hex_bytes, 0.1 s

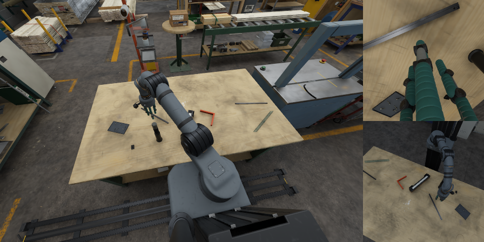R -233 767 583, 0 100 -1, 98 0 -20, 49. Base. Camera 867, 0 83 56, 100 0 0

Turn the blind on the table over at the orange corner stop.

6F67A780F7F98008019DC800800800
